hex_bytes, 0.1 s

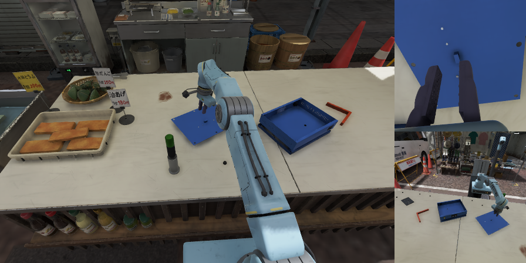R 18 596 737, -15 98 -11, -55 1 83, 23. Base. Camera 709, 0 72 70, 100 0 0

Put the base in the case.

7BD7EB8827FE79E7F1C03800800800
